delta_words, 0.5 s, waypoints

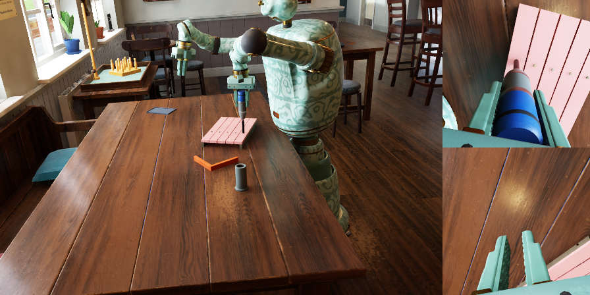R -222 413 1939, -20 98 -7, 76 20 62, 16. L 60 508 1670, 0 100 1, -96 0 29, 35. Base. Camera 683, -2 39 92, 100 6 0

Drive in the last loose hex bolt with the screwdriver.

R right 0 L down 3 close 10
